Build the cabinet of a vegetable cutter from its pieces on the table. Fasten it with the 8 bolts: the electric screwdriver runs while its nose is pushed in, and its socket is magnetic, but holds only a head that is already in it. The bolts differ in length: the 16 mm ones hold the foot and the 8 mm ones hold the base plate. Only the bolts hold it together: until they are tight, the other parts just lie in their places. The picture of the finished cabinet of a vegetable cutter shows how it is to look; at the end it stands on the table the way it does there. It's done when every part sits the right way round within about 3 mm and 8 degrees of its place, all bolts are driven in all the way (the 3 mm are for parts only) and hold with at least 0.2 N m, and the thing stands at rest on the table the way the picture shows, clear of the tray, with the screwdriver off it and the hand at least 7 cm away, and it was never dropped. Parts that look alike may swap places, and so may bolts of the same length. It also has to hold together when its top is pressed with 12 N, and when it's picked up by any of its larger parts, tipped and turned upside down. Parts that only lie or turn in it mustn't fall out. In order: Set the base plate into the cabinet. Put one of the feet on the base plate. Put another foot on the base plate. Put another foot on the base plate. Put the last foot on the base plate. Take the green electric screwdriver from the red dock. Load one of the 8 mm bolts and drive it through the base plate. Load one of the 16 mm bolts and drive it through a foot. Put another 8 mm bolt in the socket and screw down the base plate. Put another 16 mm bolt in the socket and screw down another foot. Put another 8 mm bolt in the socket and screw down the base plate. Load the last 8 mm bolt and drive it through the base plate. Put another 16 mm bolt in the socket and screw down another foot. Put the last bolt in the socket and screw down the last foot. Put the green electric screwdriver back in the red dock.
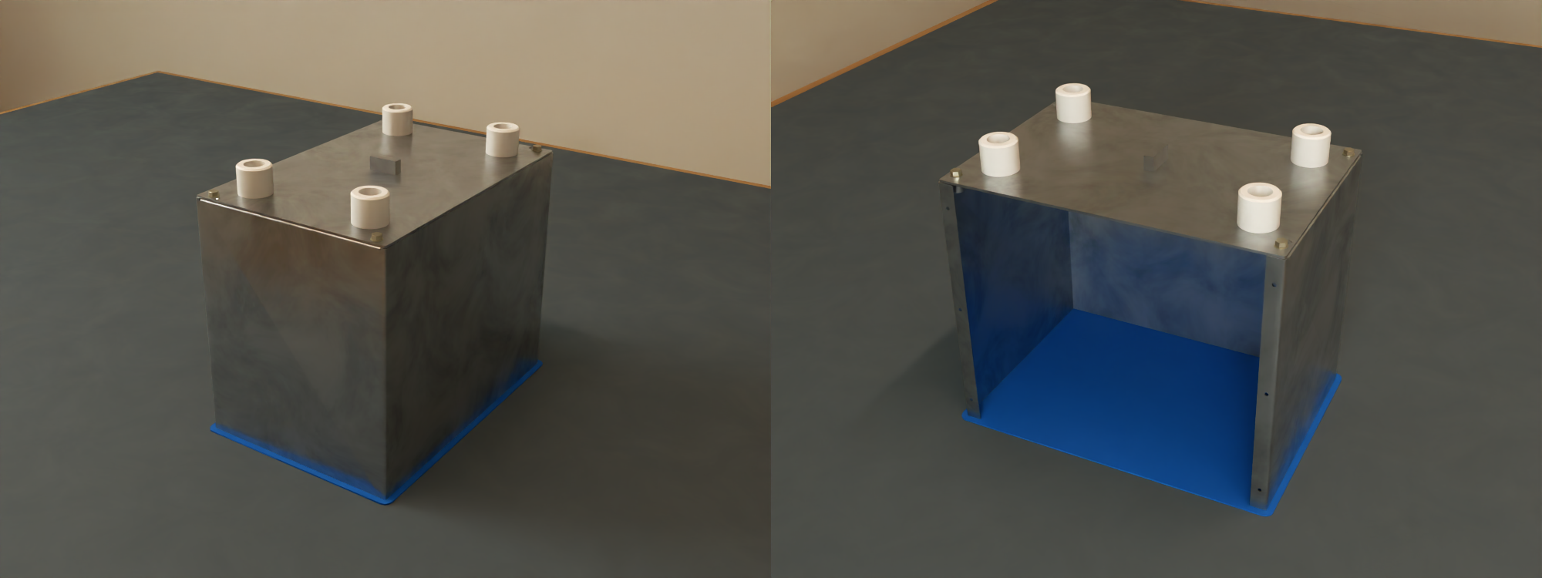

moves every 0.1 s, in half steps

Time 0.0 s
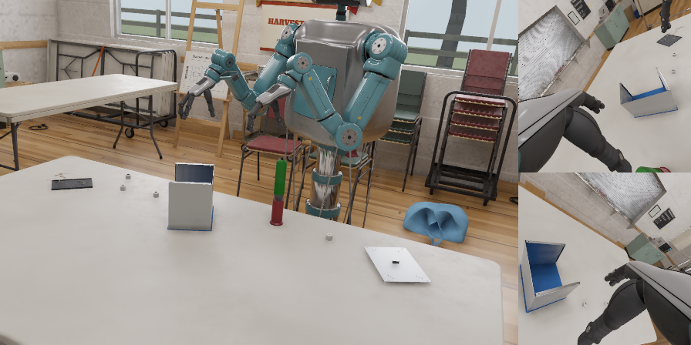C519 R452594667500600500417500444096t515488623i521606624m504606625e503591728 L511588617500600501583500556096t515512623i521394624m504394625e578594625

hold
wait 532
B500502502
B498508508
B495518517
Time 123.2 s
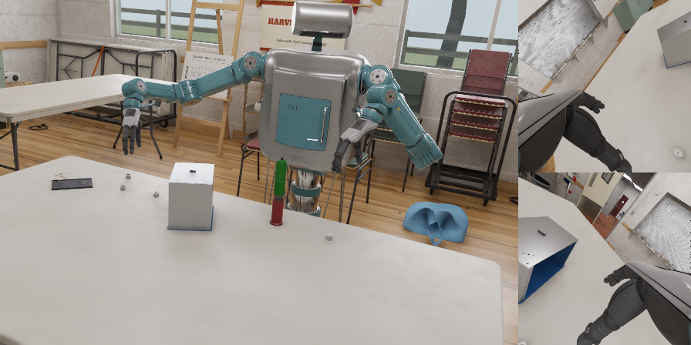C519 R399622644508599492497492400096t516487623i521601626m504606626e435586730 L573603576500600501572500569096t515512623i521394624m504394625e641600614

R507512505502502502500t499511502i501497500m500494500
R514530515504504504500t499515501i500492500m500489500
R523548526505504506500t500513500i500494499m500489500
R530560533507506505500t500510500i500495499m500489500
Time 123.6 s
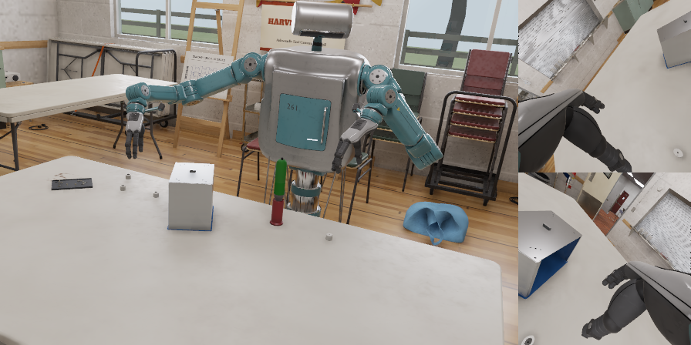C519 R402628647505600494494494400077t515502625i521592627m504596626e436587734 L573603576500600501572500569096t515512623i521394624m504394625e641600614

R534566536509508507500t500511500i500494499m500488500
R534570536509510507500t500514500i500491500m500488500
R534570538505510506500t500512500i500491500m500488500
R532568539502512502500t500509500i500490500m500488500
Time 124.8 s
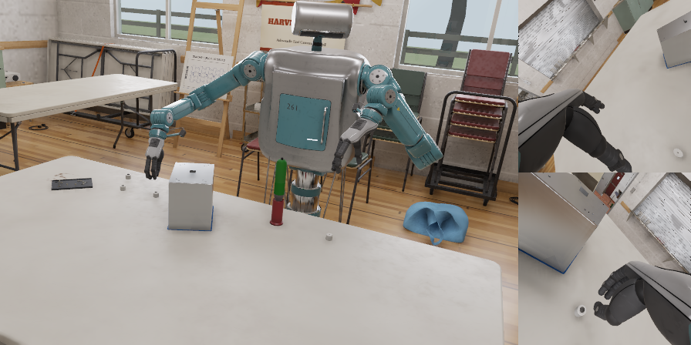C519 R414653662500600499481500402018t516534622i521565624m504568624e447593750 L573603576500600501572500569096t515512623i521394624m504394625e641600614

Rm500504501
hold
hold
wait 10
R500502500
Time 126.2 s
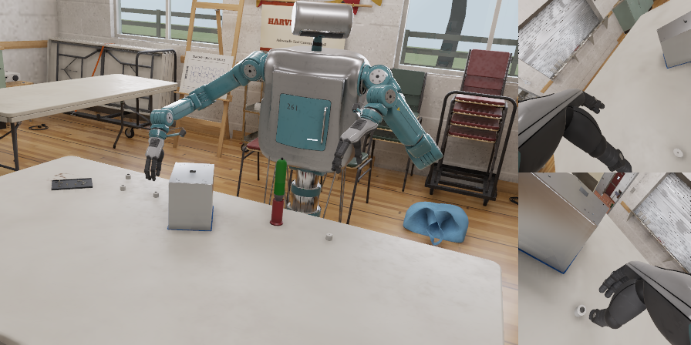C519 R414653662500600500481500402035t515522624i521572626m504572625e447593750 L573603576500600501572500569096t515512623i521394624m504394625e641600614

R500516500
R502534500
R504548500
R502552502
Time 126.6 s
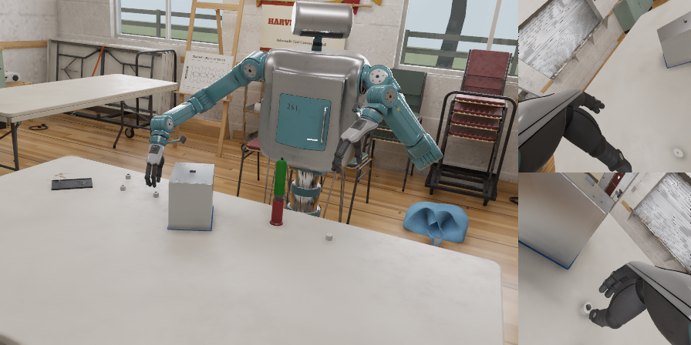C519 R414660662500600500481500402035t515522624i521572626m504572625e449596748 L573603576500600501572500569096t515512623i521394624m504394625e641600614

R502544502
R502536500
R502530500
R502528500
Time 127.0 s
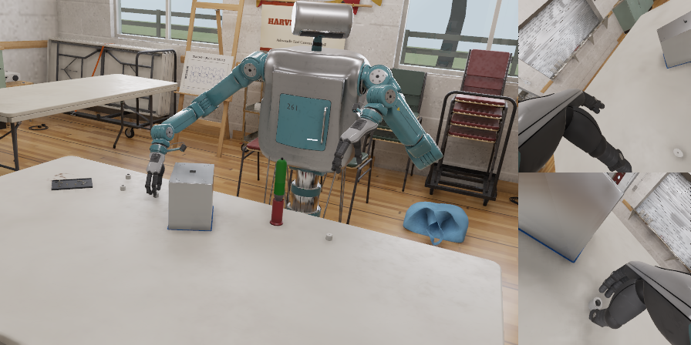C519 R415668662500600499481500402035t515522624i521572626m504572625e451600746 L573603576500600501572500569096t515512623i521394624m504394625e641600613

R502520500
R500510500
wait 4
Rt500502500i500499500
Rt500506500i500494500m500495500
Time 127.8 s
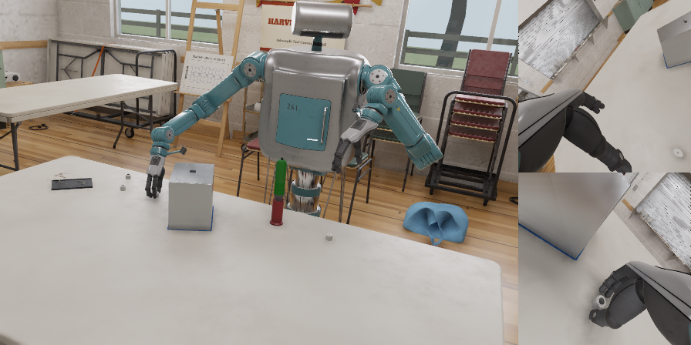C519 R415670662500600500481500402035t515522624i521572626m504572625e451601745 L573603576500600501572500569096t515512623i521394624m504394625e641600614

hold
Rt500505500i500494500m500495500
Rt500504500i500494500m500495500
Rt500504500i500494500m500495500
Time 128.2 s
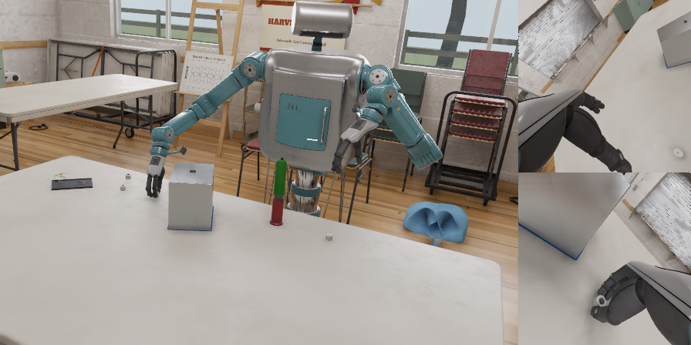C519 R415670662500600500481500402022t515529624i521564626m504566625e451601745 L573603576500600501572500569096t515512623i521394624m504394625e641600614

Rt500504500i500494500m500495500
Rt500499500i500499500m500495500
Ri500499499m500495500
R500500500m500495500
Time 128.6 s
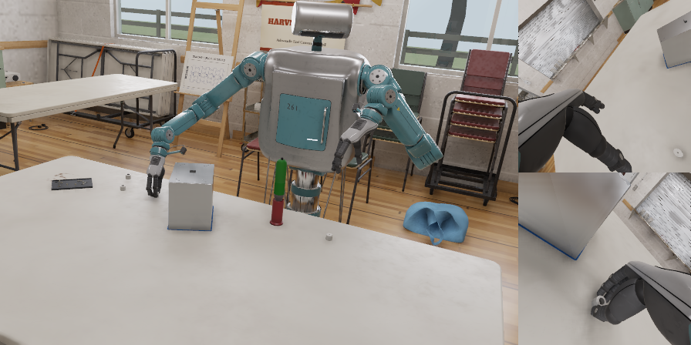C519 R415670662500600500481500402018t515528625i521562626m504560625e451601745 L573603576500600501572500569096t515512623i521394624m504394625e641600614

Rt500502500i500498500m500499500
Rt500507498i500495499m500500499
Rt500509498m500500499
Rm500498499
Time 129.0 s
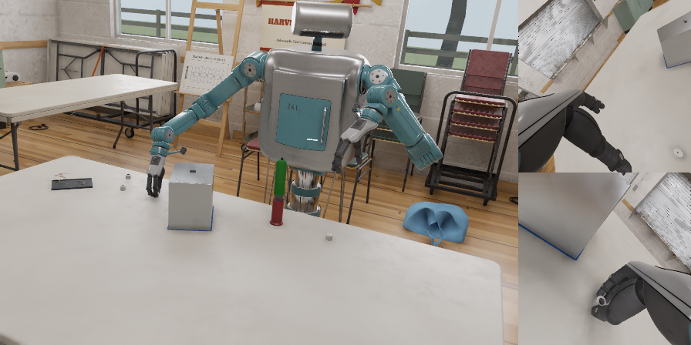C519 R415670662500600500481500402015t515530624i521560626m504560625e451601745 L573603576500600501572500569096t515512623i521394624m504394625e641600614

Ri500495499
Rt501506499
hold
hold
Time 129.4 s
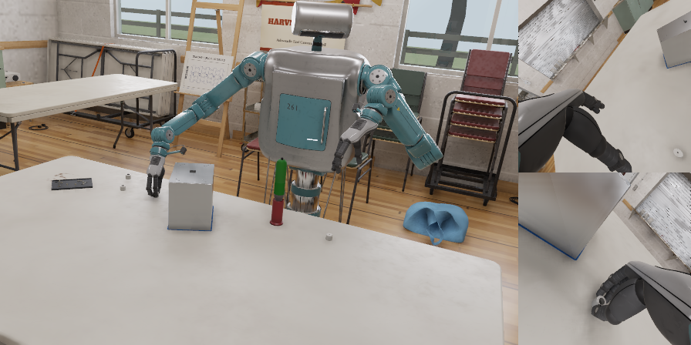C519 R415670662500600500481500402015t515529625i522560626m504559625e451601745 L573603576500600501572500569096t515512623i521394624m504394625e641600614

hold
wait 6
Ri499495498
hold
hold
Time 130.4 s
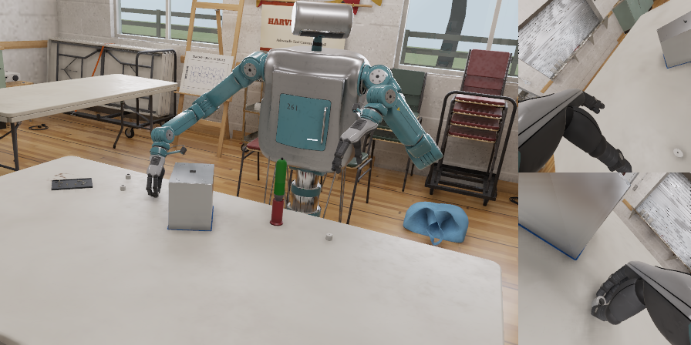C519 R415670662500600500481500402015t515529625i521560626m504559625e451601745 L573603576500600501572500569096t515512623i521394624m504394625e641600614

hold
hold
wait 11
Rt502507499
hold
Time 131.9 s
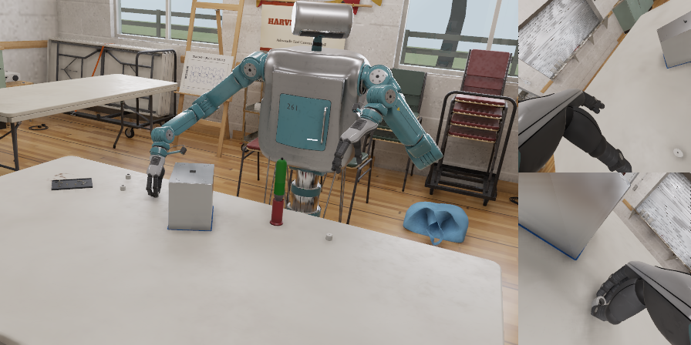C519 R415670662500600500481500402015t515529625i521560626m504559625e451601745 L573603576500600501572500569096t515512623i521394624m504394625e641600614

hold
Rt501507498
hold
hold
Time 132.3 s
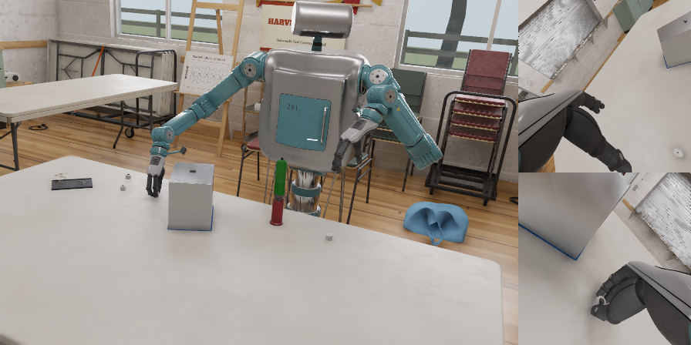C519 R415670662500600500481500402015t516529625i521560626m504559625e451601745 L573603576500600501572500569096t515512623i521394624m504394625e641600614

hold
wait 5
Rt500507499
hold
hold
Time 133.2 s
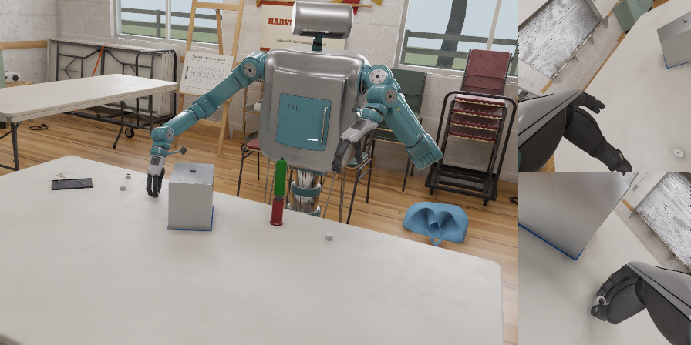C519 R415670662500600500481500402015t516529625i521560626m504559625e451601745 L573603576500600501572500569096t515512623i521394624m504394625e641600614

Rt500507498
hold
hold
hold
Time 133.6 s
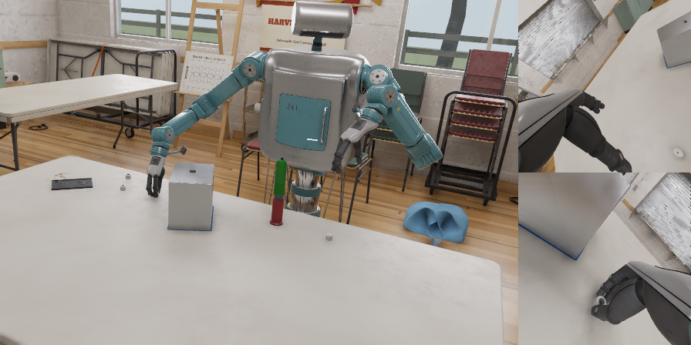C519 R415670662500600500481500402015t515529625i521560626m504559625e451601745 L573603576500600501572500569096t515512623i521394624m504394625e641600614

hold
R500496500 L498500500502500502500t500498501i500502501m500503500
R500478500 L490498503507498511500t500492501i500508501m500508500
R500458500 L479496508514496521500t500489501i500511501m500512500
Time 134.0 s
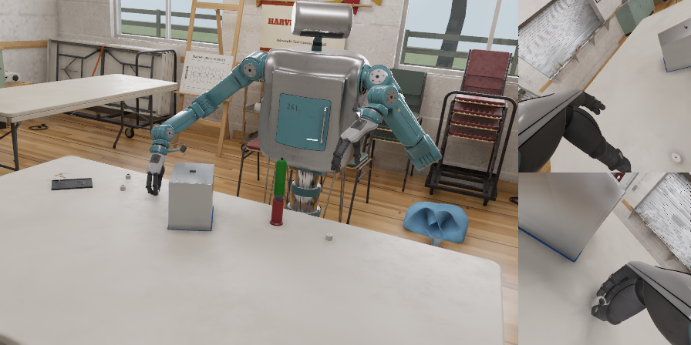C519 R415667662500600499481499402015t515529625i521560626m504559625e451600746 L571603576494600504572501570091t515507624i521401626m504399625e641601614

R506442497500500496500 L473494511519494526500t500488500i500513500m500512500
R511432493499502494500 L471494509521494528500t500488500i500511500m500512500
R521422488499502490500 L469496509521494530500t500488500i500511500m500512500
R530414481498502484500 L469496511521494530500t500486500i500512500m500512500
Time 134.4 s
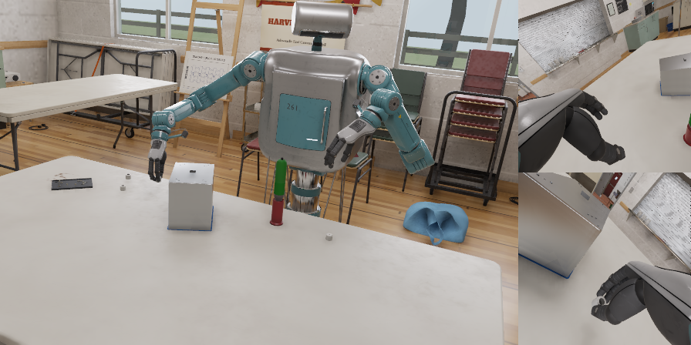C519 R418651660505600499480500402015t515529625i521560626m504559625e448594749 L564601579473595519568504573061t515491624i521416626m504415625e637605616

R536410478496502482500 L469494511521494530500t500487500i500511500m500512500
R536412476496502480500 L469496511521492530500t500489500i500510500m500511500
R538414476496504480500 L471496511521492530500t500492499i500506499m500503499
R539414474496504480500 L471496511521494530500t501478495i500515497m500507498
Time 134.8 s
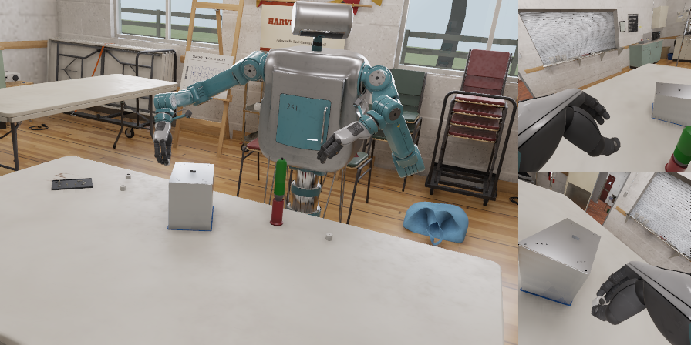C519 R427632654519598495477500403015t515529625i521560626m504559625e444589749 L556600582453582531563506578036t515478624i521428625m504426625e633611621

R543416471496504478500 L471496509521494530500t503466488i499523493m500512496
R545418469495502476500 L469498511521494528500t503473491i499519495m500512497e467530532
R547422469493502475500 L467498512519494528500t499517505i500489503m500496502
R551426468493504475500 L467498512519494530500
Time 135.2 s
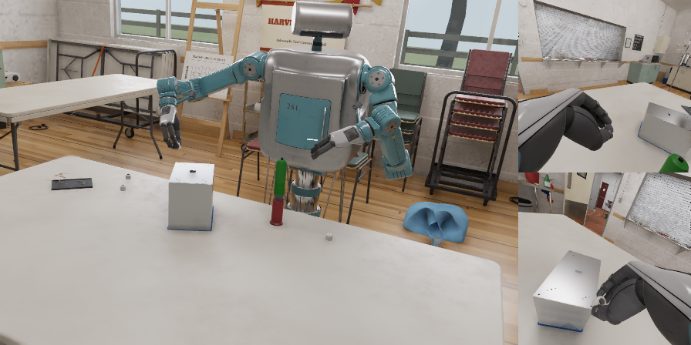C519 R437615648535593491475500403015t515529625i521560626m504559625e440585746 L549598585435565540558507581014t516464622i520437624m504432624e626617628

R557432466493506473500 L469498513521494530500
R560440463493506471500 L469498513521492530500t499509501
R564452459490506467500e498520468 L467498514521492530500
R569462454488506465500 L467498514521494530500
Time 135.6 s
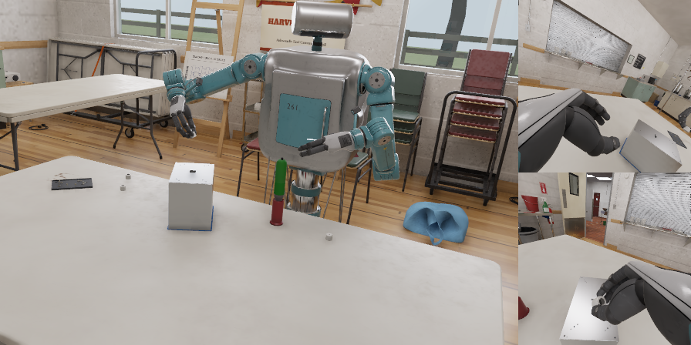C519 R451603639554582484471500404015t515529625i521560626m504559625e438586740 L541597588421542545552506585035t515478624i521428625m504428625e620622637

R573474454488506463500 L467498514521494530500e476518541
R573486454488506463500 L467500514521494530500e490514539
R573500454488506465500 L467500514521494530500e498510536
R575508453486506465500 L467498514521494530500e498508536
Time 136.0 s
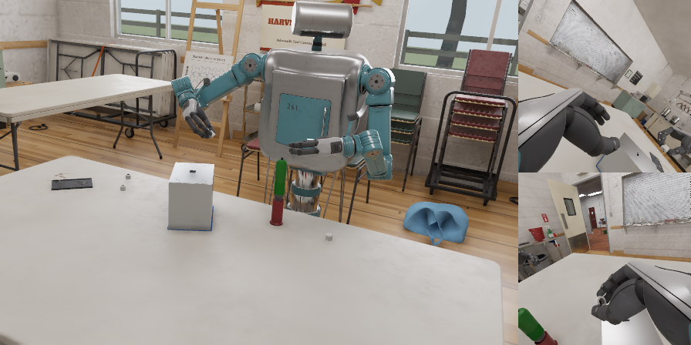C519 R468600629573564475467500406015t515529625i521560626m504559625e441595732 L534595591413516547548502588035t515479624i521428625m504428625e617625645

R577514453486506465500t501507499 L469498513519494526500e500508532
R575516451486506465500 L473500513517494522500e501506526
R575514451486506465500 L485500508510496515500
R575510453486508465500t501507498
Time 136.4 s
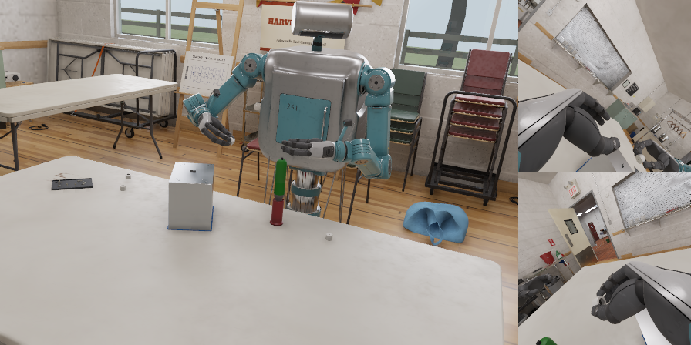C519 R484602618585540466463500407015t515529625i521560626m504559625e452609726 L529594593410499544544500590035t515479624i521428625m504428625e617627650

R576504455486508465500
R576498455486506467500
R576486455484506468500
R574476456484506468500
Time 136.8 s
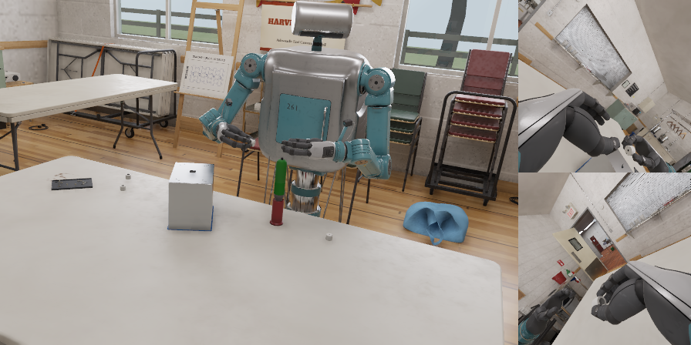C519 R501599608590514459459500409015t515530625i521560626m504559625e466619718 L529594593410499544544500590035t515479624i521428625m504428625e616627650

R564474463487506471500
R551476470492504479500
R528486483495502489500
R509494495498502496500
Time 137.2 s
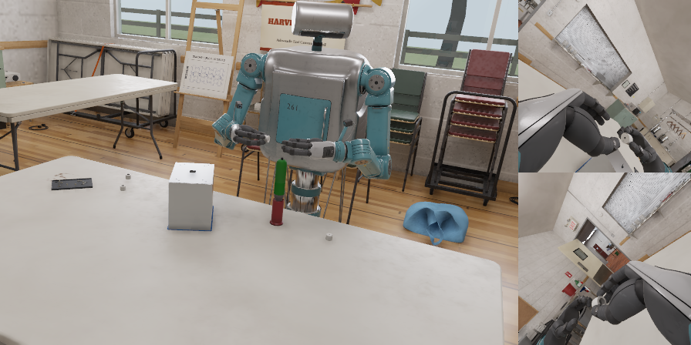C519 R510594602590499456456500410015t515530625i521560626m504559625e478624712 L530594593410499544544500590035t515479624i521428625m504428625e616627650

hold
hold
hold
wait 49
Rt500507499
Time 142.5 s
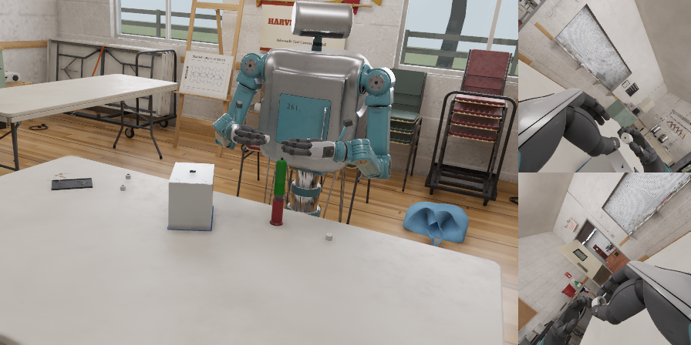C519 R510594602590500456456500410015t515530625i521560626m504559625e478624712 L529594593410499544544500590035t515479624i521428625m504428625e616627650

hold
hold
hold
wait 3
Rt501507498
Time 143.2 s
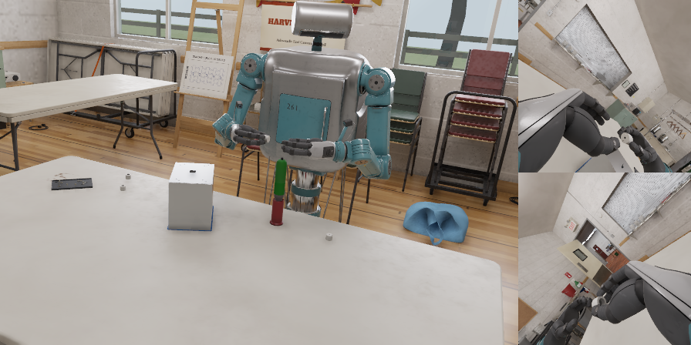C519 R510594602590500456456500410015t515530625i521560625m504559625e478624712 L529594593410499544544500590035t515479624i521428625m504428625e616627650

hold
hold
hold
hold
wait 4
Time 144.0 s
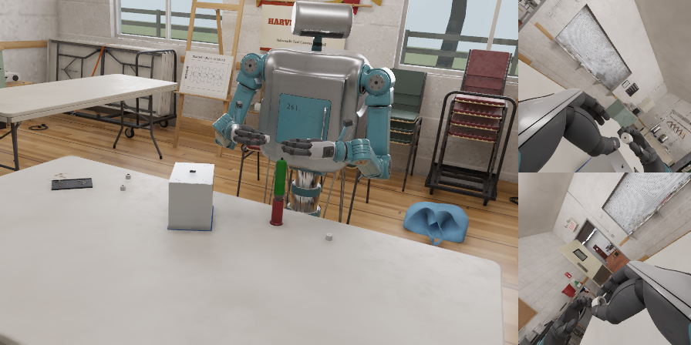C519 R510594602590500456456500410015t515530625i521560625m504559625e478624712 L529594593410499544544500590035t515479624i521428625m504428625e616627650

R500486500
R498464500
R500452498
R502448498
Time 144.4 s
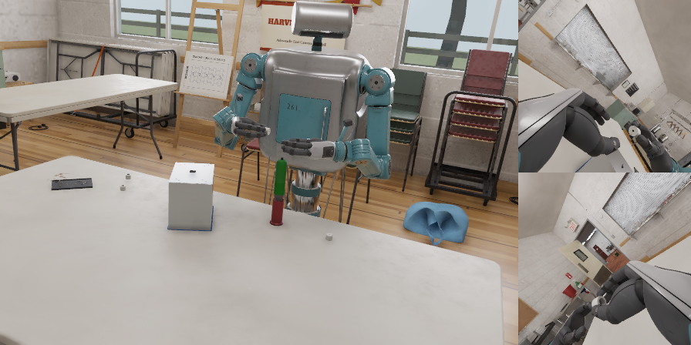C519 R510587602590500456456500410015t515530625i521560625m504559625e478624709 L529594593410499544544500590035t515479624i521428625m504428625e616627650

R500462500
hold
hold
R500500500
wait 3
B500503500
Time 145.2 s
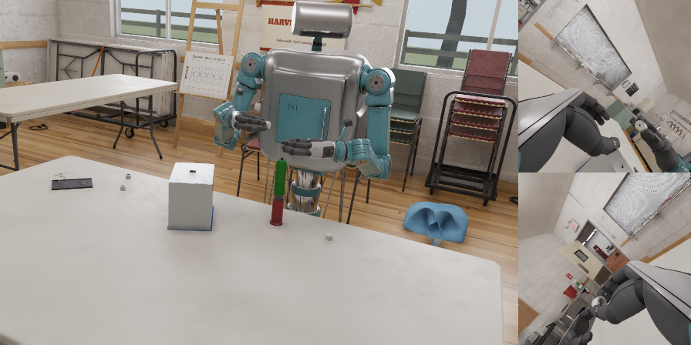C519 R509583602590500456456500410015t515530625i521560625m504559625e478624707 L529594593410499544544500590035t515479624i521428625m504428625e616627650

B500511500
B500523500
B500536500
B499546500
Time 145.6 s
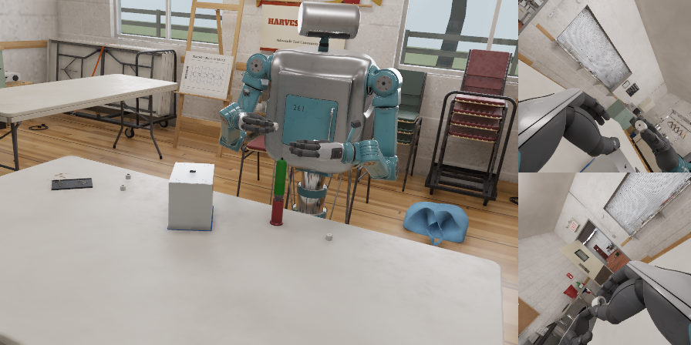C519 R517583599590499456456500410015t515530625i521560625m504559625e486624703 L537594589410499544544500590035t515479624i521428625m504428625e625627646

B499553501
B499559501
B500562500
B500563500
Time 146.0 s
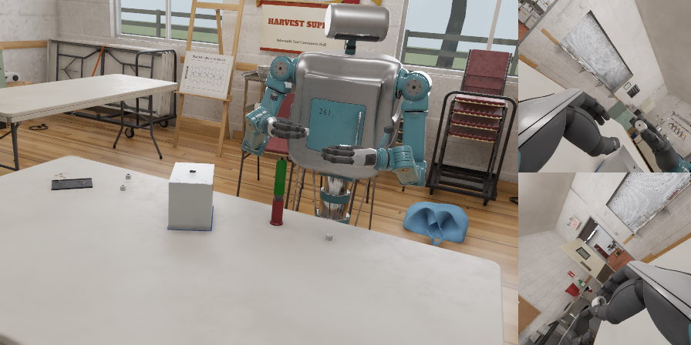C519 R541583587590500456456500410015t515530625i521560625m504559625e509624692 L561594578410499544544500590035t515479624i521428625m504428625e648627635

B500561500
B499557500
B499551500
B499542501
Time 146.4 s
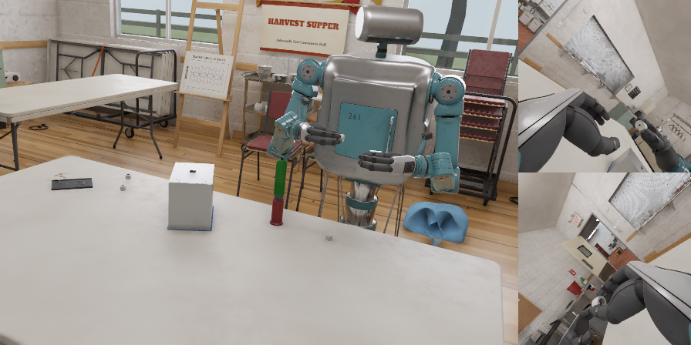C519 R565583576590500456456500410015t515530625i521560626m504559625e532624681 L585594567410499544544500590035t515479624i521428625m504428625e671627624

R498500500 B500531501
B500520500
B500509500
hold
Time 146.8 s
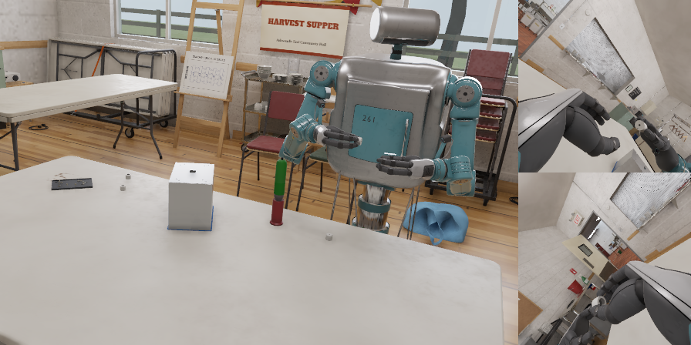C519 R574583572590500456456500410015t515530625i521560625m504559625e542624676 L594594562410499544544500590035t515479624i521428625m504428625e680627620

hold
hold
hold
hold
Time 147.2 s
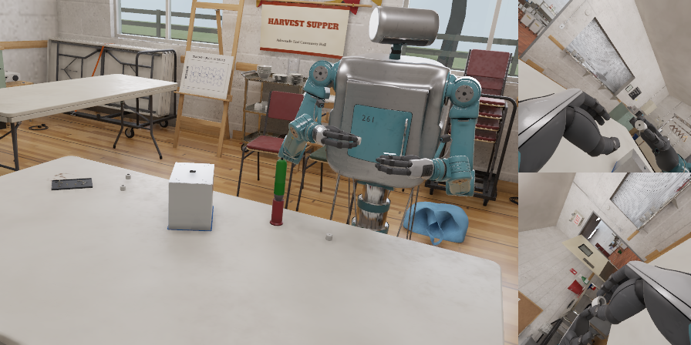C519 R573583572590500456456500410015t515530625i521560625m504559625e541624676 L593594563410499544544500590035t515479624i521428625m504428625e680627620

hold
hold
hold
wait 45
R487504508504504502500 L508500497495502494500e518496484
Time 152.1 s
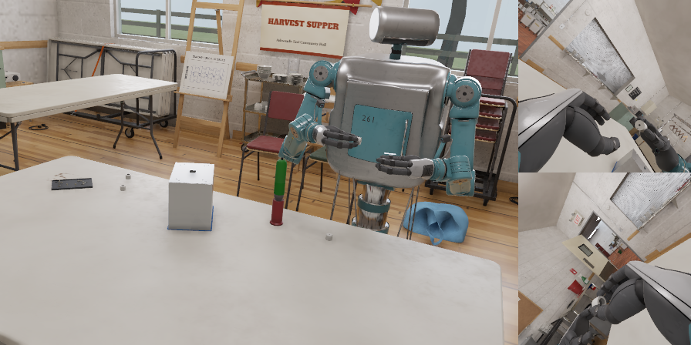C519 R573583572590500456456500410015t515530625i521560625m504559625e541624676 L594594563410500544544500590035t515479624i521428625m504428625e680627620

R464508520513510505500 L519500492488504483500e546486461
R443514532521514508500 L527500487483504476500e559478449
R428518538525518509500 L533500486481506472500
R420520541527522509500 L533502486479506470500
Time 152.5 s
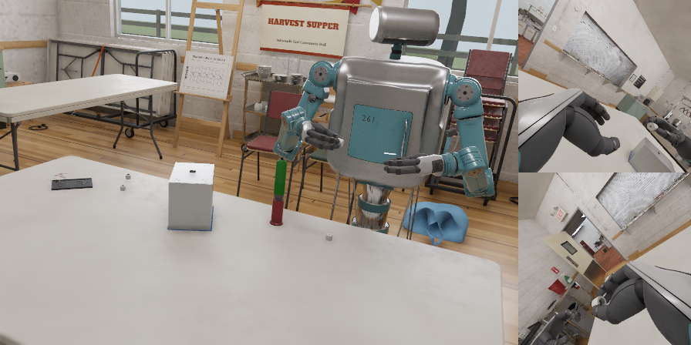C519 R560587579584512447445511417015t515530625i521560625m504559625e537623683 L600595560414521546548503588035t515479624i521428625m504428625e690623611

R420518543527522509500 L532502484479506470500
R422518543527520509500 L532502484479506470500
R422518543529520511500 L533502486479506470500
R420518543529522511500 L533502486479506470500
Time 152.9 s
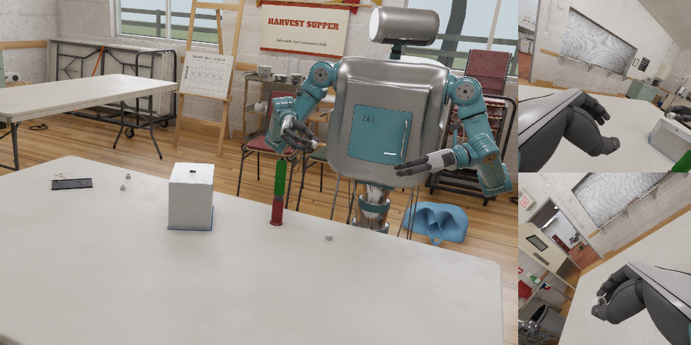C519 R545591587575527439434521428015t515530625i521560625m504559625e529619691 L606597557422544545552506585035t515479624i521428625m504428625e698617602

R420518543527522511500 L531502487479508470500
R422518541527520511500 L531502489479508470500
R422520539529520511500 L531502489479506470500
R422520539529522509500 L531502487479506470500
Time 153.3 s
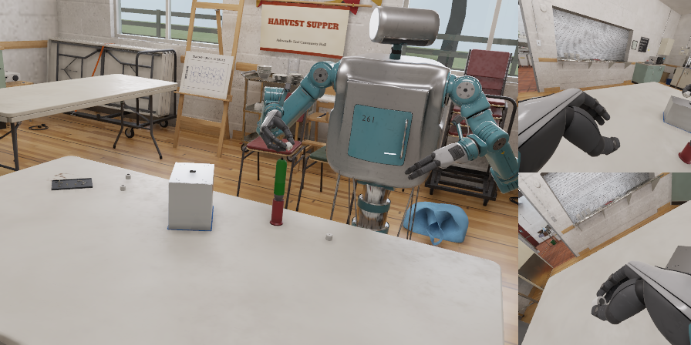C519 R527596596562546436422529445015t515530625i521560625m504559625e521613698 L614599554436566539558507581035t515479624i521428625m504428625e704609594

R422518539527522509500 L531502487479506470500
R424518539527520511500 L531502489481506470500
R422520539529520511500 L529504489481506470500
R422520539529522511500 L529504489479506470500
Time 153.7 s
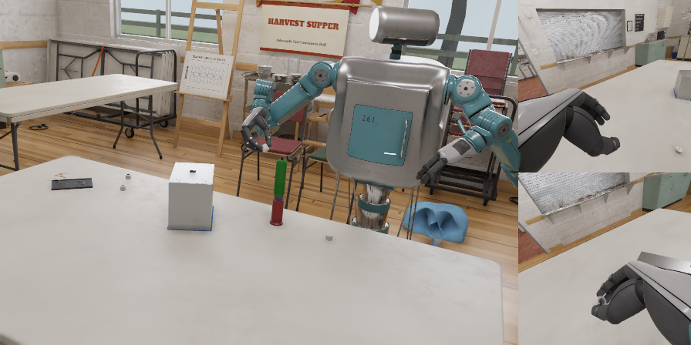C519 R508601605547565440411533467015t515530625i521560625m504559625e514606702 L622600551457586529563506577035t515479624i521428625m504428625e709602588

R422518539527522511500 L529504489479508470500
R422518541527522511500 L531504489479508470500e508474481
R422520541529522511500 L531504489479506470500
R422520539529522511500 L529504491479506470500
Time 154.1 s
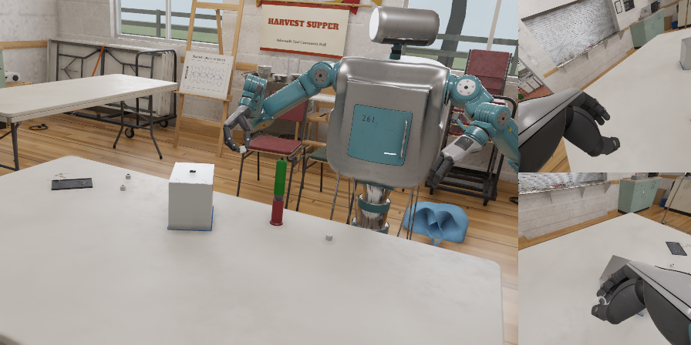C519 R491606614532579448405531489015t515530625i521560625m504559625e508599705 L629602548478596515568504573035t515479624i521428625m504428625e711596584

R424520539529522511500 L529506491479506470500
R424520539527522511500 L527506491481506472500
R424522539527520509500 L525506489483506474500
R422522537529520509500 L517504492488504481500
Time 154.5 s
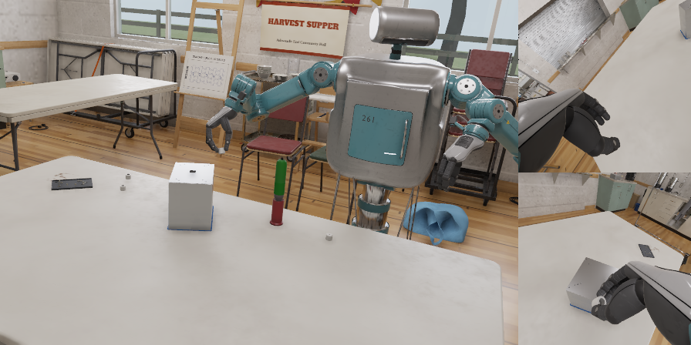C519 R474611623519590462403525509015t515530625i521560625m504559625e504592705 L636603545498600502572500570035t515479624i521428625m504428625e713591581

R422522537529522511500 L508502497
R422524537527522511500
R422524537527522511500
R422524537527522511500
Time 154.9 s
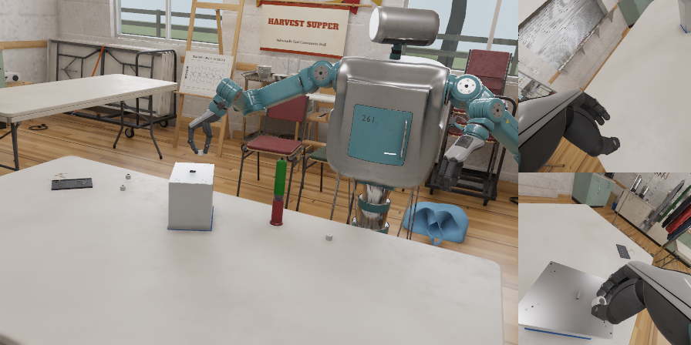C519 R456616632508598480405513529015t515530625i521560625m504559625e500587702 L636603545500600501572500569035t515479624i521428625m504428625e713590581

R422522537527520511500
R429518532525518511500
R441514527521516510500
R464510516515510506500
